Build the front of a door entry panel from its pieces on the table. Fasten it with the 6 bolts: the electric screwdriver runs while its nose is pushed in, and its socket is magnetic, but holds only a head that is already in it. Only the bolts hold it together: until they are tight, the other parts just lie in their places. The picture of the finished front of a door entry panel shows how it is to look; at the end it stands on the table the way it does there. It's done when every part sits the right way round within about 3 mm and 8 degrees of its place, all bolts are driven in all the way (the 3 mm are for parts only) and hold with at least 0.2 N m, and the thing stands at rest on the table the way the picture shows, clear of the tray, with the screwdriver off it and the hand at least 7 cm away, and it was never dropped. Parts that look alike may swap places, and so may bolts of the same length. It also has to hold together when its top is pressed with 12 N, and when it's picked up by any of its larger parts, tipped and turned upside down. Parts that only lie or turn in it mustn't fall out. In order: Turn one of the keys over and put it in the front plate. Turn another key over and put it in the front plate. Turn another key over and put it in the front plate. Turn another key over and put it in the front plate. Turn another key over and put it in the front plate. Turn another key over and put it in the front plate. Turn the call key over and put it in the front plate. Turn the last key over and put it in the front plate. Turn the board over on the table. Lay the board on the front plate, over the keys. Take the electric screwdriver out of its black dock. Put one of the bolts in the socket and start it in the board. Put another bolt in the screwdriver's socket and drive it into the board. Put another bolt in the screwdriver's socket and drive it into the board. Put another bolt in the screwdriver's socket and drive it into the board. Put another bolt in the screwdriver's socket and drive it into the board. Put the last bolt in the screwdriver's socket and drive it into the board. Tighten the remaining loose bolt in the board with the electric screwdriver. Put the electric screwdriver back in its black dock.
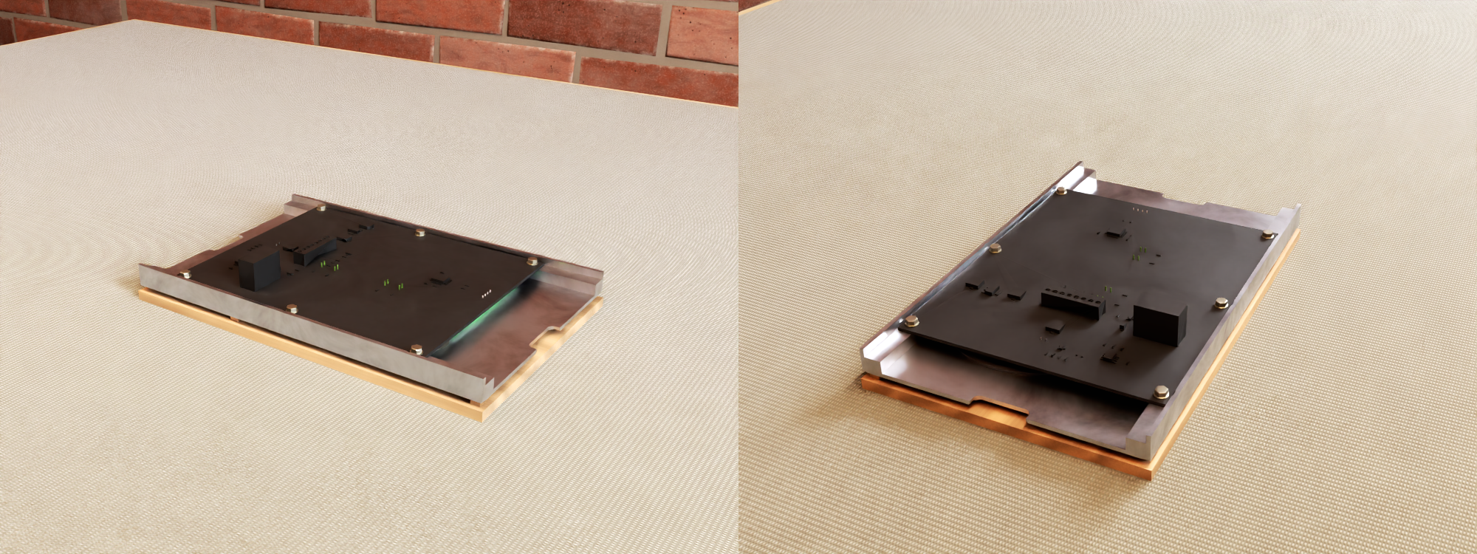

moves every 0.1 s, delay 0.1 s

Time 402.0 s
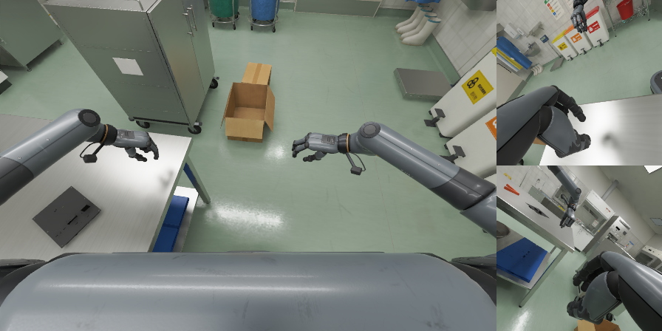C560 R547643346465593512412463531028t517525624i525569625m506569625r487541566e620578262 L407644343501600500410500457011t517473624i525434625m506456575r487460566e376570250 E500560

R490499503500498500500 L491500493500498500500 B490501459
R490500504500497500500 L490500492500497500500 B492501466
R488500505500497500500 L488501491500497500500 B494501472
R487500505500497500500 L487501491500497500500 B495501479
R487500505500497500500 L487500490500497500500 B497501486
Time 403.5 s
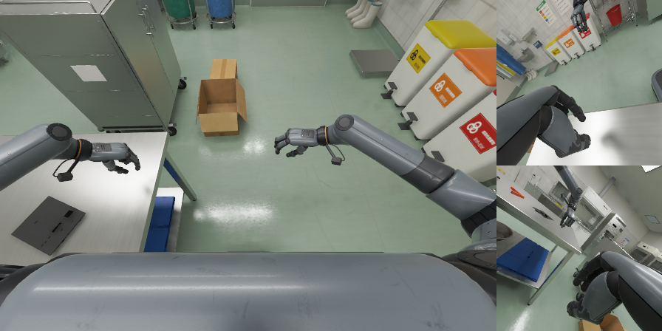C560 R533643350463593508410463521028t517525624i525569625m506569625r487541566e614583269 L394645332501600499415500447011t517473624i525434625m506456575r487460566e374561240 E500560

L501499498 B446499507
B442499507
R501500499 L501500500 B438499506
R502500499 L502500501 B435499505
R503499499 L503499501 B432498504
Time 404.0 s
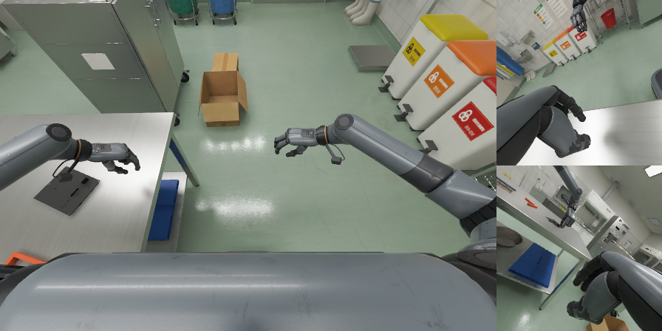C560 R534643350463593508410463521028t517525624i525569625m506569625r487541566e614583269 L395645332500600499415500447011t517473624i525434625m506456575r487460566e374561241 E500560

R503499499 B430498504
R503500498500501500500 L502500500 B428498501
R503500498 L503500502500501500500 B427499499
R503500499500501500500 L503500503 B426499499
R503500500 L502499502 B427499499
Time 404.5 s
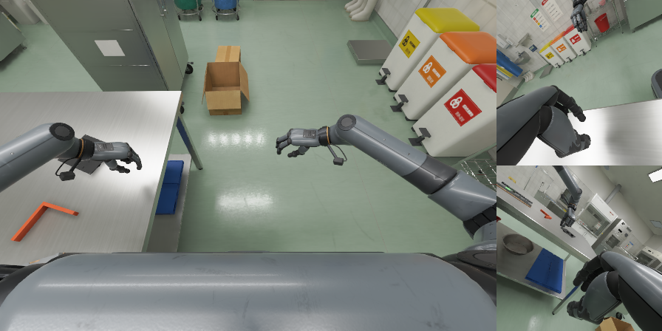C560 R535643350463593508410463522028t517525624i525569625m506569625r487541566e615582269 L396645333500600500415500448011t517473624i525434625m506456575r487460566e374562242 E500560

B428499499
L500500501 B430499498
R500500500 B431499498
L501500501 B434499498
B437499498
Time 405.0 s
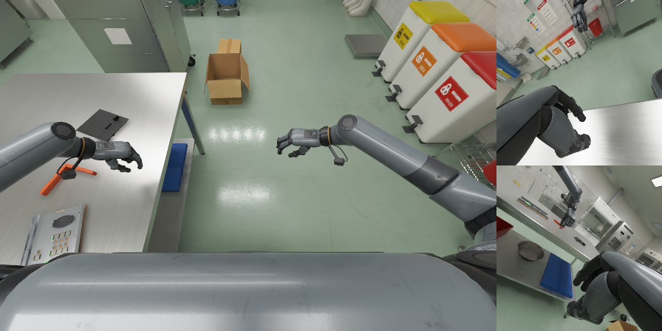C560 R535643350463593508410463522028t517525624i525569625m506569625r487541566e615582269 L396645334500600500415500448011t517473624i525434625m506456575r487460566e374562243 E500560

B441500498
B445500498
B450500499
R499500501 L499501500 B455500500
L498501500 B461500500
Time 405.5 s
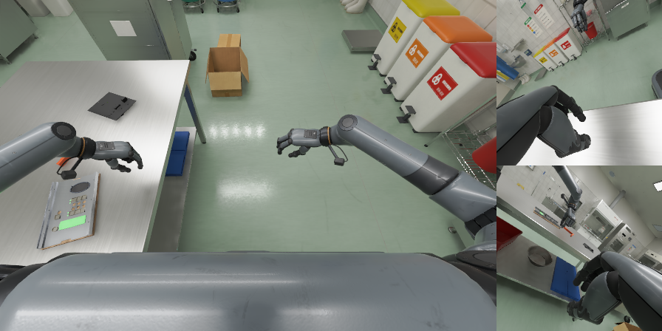C560 R535643350463593508410463522028t517525624i525569625m506569625r487541566e615582269 L396644334500600500415500448011t517473624i525434625m506456575r487460566e374562243 E500560

R499501501 B467500500
R498501501 L499500501 B473500500
B478500500
B485500500
B492500500
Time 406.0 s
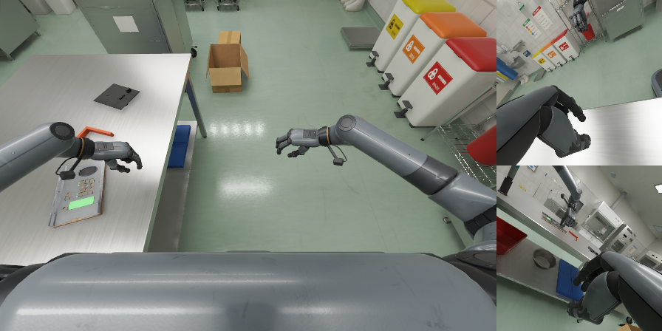C560 R535643350463593508410463522028t517525624i525569625m506569625r487541566e615583269 L396644334500600500415500448011t517473624i525434625m506456575r487460566e374562243 E500560

B498500502
R498501503500499500500 L498501499500499500500 B502500508
R493501504500498500500 L493501494500498500500 B506500518
R486500504500497500500 L488500488500497500500 B509500529
R481500504500496500500 L484501485500496500500 B511500538
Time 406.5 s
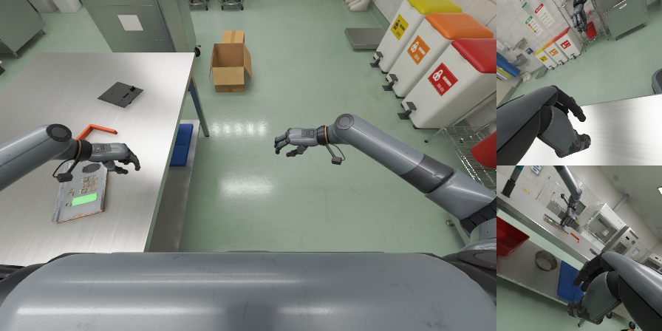C560 R530643351463593507409462519028t517525624i525569625m506569625r487541566e613584269 L392644330500600500417500445011t517473624i525434625m506456575r487460566e373560241 E500560

R481500505500496500500 L484501485500496500500 B514500545
R483500504500496500500 L486501486500496500500 B516500552
R485500503500496499500 L488500487500497500500 B519501558
R486500503500497499500 L489500487500497500500 B521501566
R486499503500497500500 L489500487500497500500 B522501571
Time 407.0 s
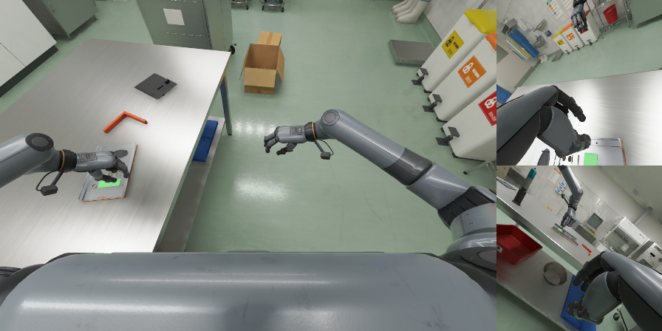C560 R522643353463593505408463513028t517525624i525569625m506569625r487541566e607586277 L385644323500600500420500440011t517473624i525434625m506456575r487460566e373555233 E500560

R487500502500497500500 L490501488500497499500 B523501576
R488499501500498500500 L491500490e501501490 B525502580
R490500501500498500500 L493500491499498500500 B526502583
R492500501 L494501493e501503491 B527502584
R495500501500499500500e499499504 L497500496500499500500 B527502584
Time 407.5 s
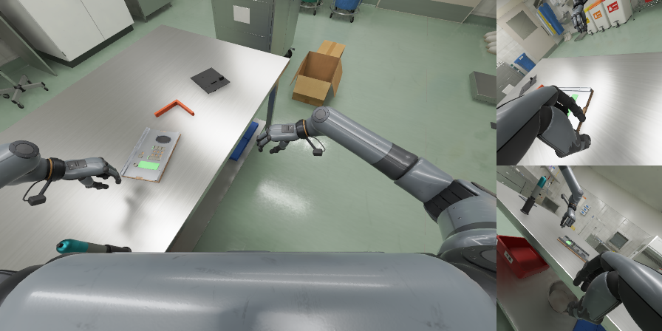C560 R517642353463593503408463509028t517525624i525569625m506569625r487541566e606587276 L381644317501600500423500436011t517473624i525434625m506456575r487460566e373553231 E500560

L498500497500499500500e501505494 B526502585
B526502583
R501500499 L501500501 B525502580
R504499500500501500500 L503499504500501500500 B524502575
R506500499500502500500 L505500506500502500500 B522502571
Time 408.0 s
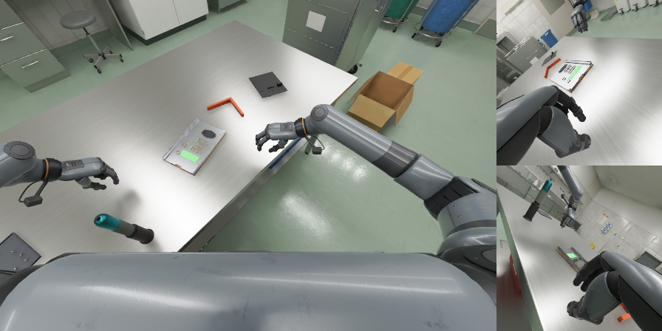C560 R517642353463593503408463510028t517525624i525569625m506569625r487541566e606586277 L382643318501600500423500437011t517473624i525434625m506456575r487460566e374554229 E500560

R508500498500502500500 L506500508500502500500 B521502564
R510500497500502500500 L508500509500502500500 B519502557
R513499497501503500500 L509499511500503500500 B516501549
R515500497500504500500 L511499513500503500500 B514501541
R516500496500504500500 L513499513501503500500 B511501534
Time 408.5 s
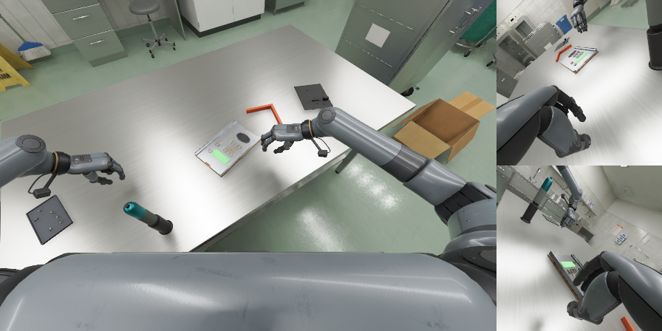C560 R523642352463593505408463514028t517525624i525569625m506569625r487541566e609585276 L386643323501600499420500440011t517473624i525434625m506456575r487460566e373557232 E500560

R515500496500503500500 L513500513501504501500e500503513 B508501526
R516500496500503500500 L513500514500504500500 B505501516
R518499496500504500500 L514499515500504500500e501505516 B503501507
R518500495500504500500 L515499514500504500500
R514500496500503501500 L512498511500503500500 B501501501
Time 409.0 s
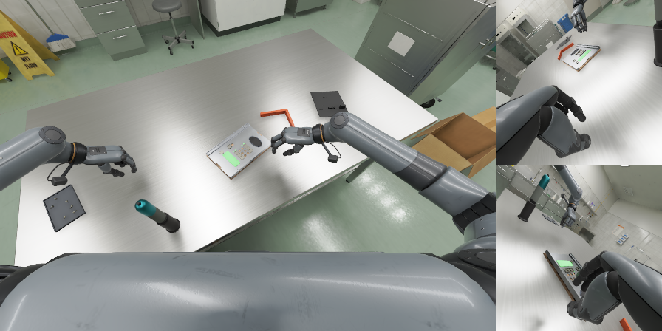C560 R533643350464593508410463521028t517525624i525569625m506569625r487541566e613583270 L394645332501600499415500447011t517473624i525434625m506456575r487460566e374562240 E500560

R507500498 L507500505 B501501503
R501500499500500500500 L501500501 B501501506
R497500501 L497500498e499495499 B502501509
R496500501 L496500497501499500500 B503501510
R496500501500499500500 L497500497 B503501510
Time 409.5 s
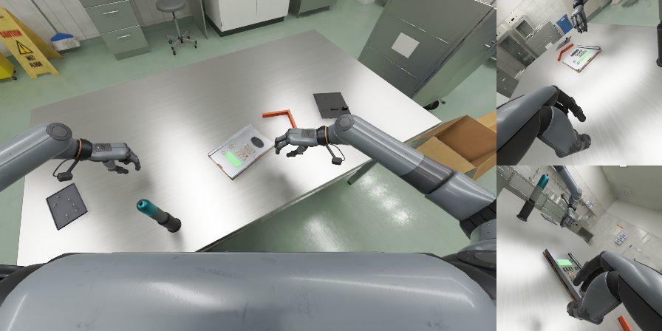C560 R533643351463593508410462521028t517525624i525569625m506569625r487541566e614584270 L394645332501600500415500447011t517473624i525434625m506456575r487460566e374561241 E500560

L498500498 B504501511
R499500500 B504501512
R498500501 L498500498499499500500 B504501513
L498500498 B505501514
R498499500500499500500 L498500498 B505501516
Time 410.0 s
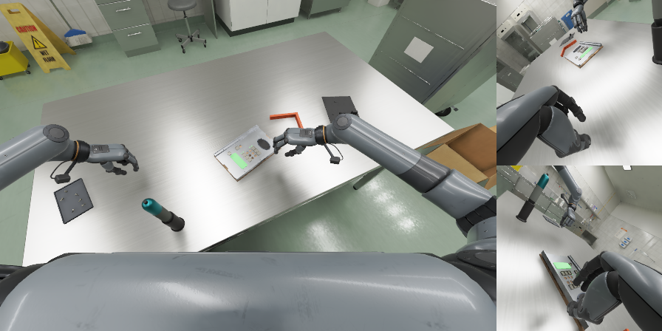C560 R532643351463593508410462520028t517525624i525569625m506569625r487541566e613584270 L393644331501600499416500446011t517473624i525434625m506456575r487460566e373561240 E500560

R497500501 L498500498 B505501516
B505501516
R499499500 L499500499 B506501517
R499499500 B506501517
L500500500500499500500 B506501517
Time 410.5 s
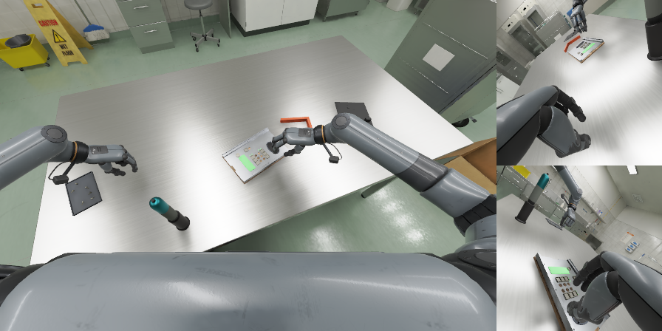C560 R531643351463593507409462520028t517525624i525569625m506569625r487541566e613584271 L392645330501600499416500446011t517473624i525434625m506456575r487460566e373560240 E500560

B505501516
B505501516
B505501516
B505501516
B505501515
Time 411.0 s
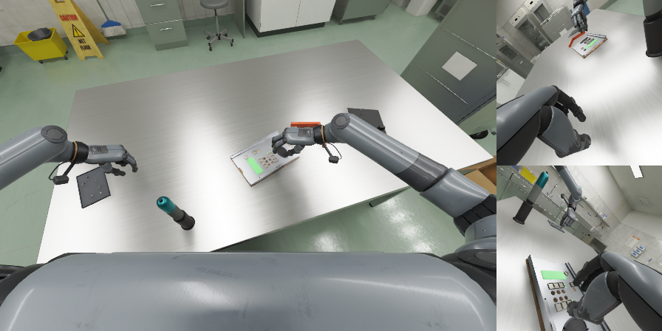C560 R531643351463593507409462520028t517525624i525569625m506569625r487541566e612584271 L392645330501600499416500445011t517473624i525434625m506456575r487460566e373560240 E500560

R501500500 L501500501 B505501514
R502500499 L501500501500501500500 B504501513
R503500499 L502500501 B503501512
R502500499 L502500501 B503501511
R502500499500501500500 L502499501 B503501511
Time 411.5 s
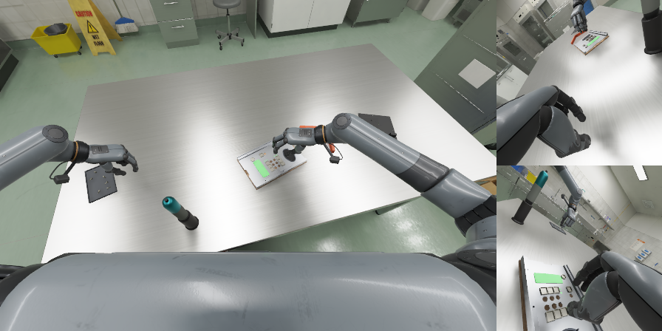C560 R532643351463593507409462520028t517525624i525569625m506569625r487541566e613584271 L393645331501600499416500446011t517473624i525434625m506456575r487460566e373561240 E500560

R502500499 L502500502 B503501509
R503500499 L502500503500501500500 B502501507
R504500499500501500500 L503500503 B501501504
R505500499 L504499503 B501501503
R504500499 L503499502501501500500
